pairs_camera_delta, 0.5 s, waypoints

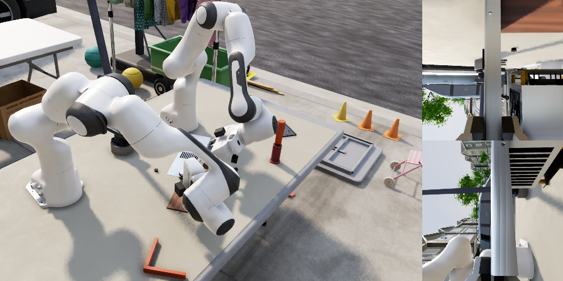R -100 122 1385, -51 -49 71, -7 85 53, 1. L -2 19 1621, -86 28 42, -24 50 -83, 15. Camera 1012, 6 -85 -53

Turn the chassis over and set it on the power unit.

R: position x=+0 y=+1 z=-2 rotation rx=-0.3 ry=-0.7 rz=+0.5 grip=-1 | L: position x=-2 y=+2 z=-3 rotation rx=-0.5 ry=-0.3 rz=-0.3 grip=-15
